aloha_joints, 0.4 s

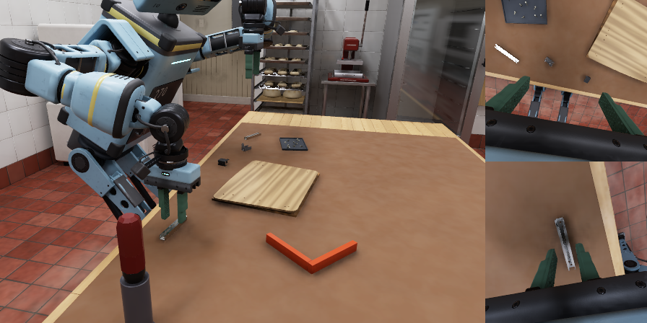R joints 71 96 -58 106 90 -72 109, 365 -558 37, -2 0 -100, -99 14 2, 31. L joints 133 7 -74 93 -77 107 -91, 431 -27 289, 0 0 -100, 0 -100 0, 110. Torso joints 354. Base. Camera 662 -1216 426, -20 92 -35, 98 22 2
[2.318, 0.125, -1.292, 1.619, -1.338, 1.859, -1.585, 1.00, 1.234, 1.679, -1.018, 1.848, 1.577, -1.259, 1.901, 0.28, 0.354, 0.000, 0.000, 0.000]

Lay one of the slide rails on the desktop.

[2.318, 0.125, -1.292, 1.618, -1.338, 1.859, -1.585, 1.00, 1.208, 1.658, -1.040, 1.834, 1.554, -1.217, 1.907, 0.28, 0.354, 0.000, 0.000, 0.000]
